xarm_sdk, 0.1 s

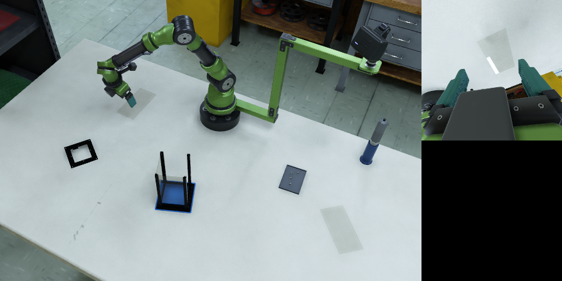R 196 -332 134, -34 -7 -94, -21 -97 14, 94. Camera 1149 536 1326, -58 -29 -76, -46 89 1
arm.set_servo_cartesian([196.1, -332.3, 133.9, 171.3, 18.5, -15.0])
arm.set_gripper_position(850)

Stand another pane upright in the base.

arm.set_servo_cartesian([155.4, -343.9, 104.8, 174.4, 21.6, -9.4])
